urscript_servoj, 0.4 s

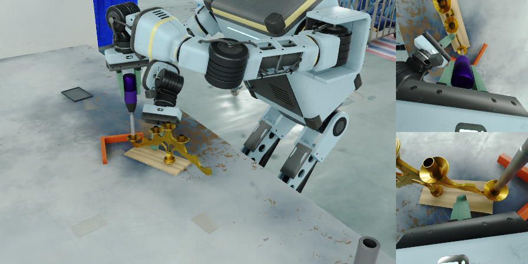R joints 79 27 -73 116 27 -66 42, 503 12 785, 53 47 -70, 66 -75 -1, 0. L joints 120 0 -74 69 83 -105 -32, 548 -37 955, 0 1 -100, 99 -17 0, 36. Torso joints 353. Base. Camera 1000 1012 1442, -48 -73 -48, -84 54 1
servoj([1.3873, 0.4775, -1.2659, 2.0232, 0.4701, -1.1479, 0.7261]) # right
rq_move(255) # right
servoj([2.1014, 0.0069, -1.2985, 1.2057, 1.4509, -1.8366, -0.5543]) # left
rq_move(172) # left
set_torso([0.353])
set_base([0.000, 0.000, 0.0000])

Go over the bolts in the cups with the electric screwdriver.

servoj([1.3871, 0.4776, -1.2658, 2.0224, 0.4709, -1.1470, 0.7259]) # right
servoj([2.1008, 0.0053, -1.2991, 1.2024, 1.4523, -1.8383, -0.5550]) # left
rq_move(254) # left
set_base([0.000, 0.000, 0.0001])
